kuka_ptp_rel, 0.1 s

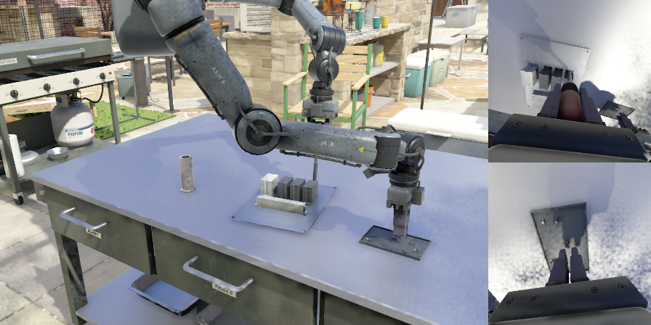R joints 26 2 -10 58 -25 -80 65, 564 -188 37, 4 -3 -100, 54 84 0, 10. L joints 82 30 -110 105 -62 -7 48, 396 99 171, -6 -12 -99, 91 -42 -1, 34. Torso joints 532. Base. Camera 212 -1180 601, -2 93 -36, 100 1 -3

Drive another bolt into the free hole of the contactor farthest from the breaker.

L: PTP_REL {A1 -0.14, A2 -0.02, A3 -0.07, A4 -0.14, A5 0.12, A6 -0.08, A7 -0.14}
L: GRIP(10.1)
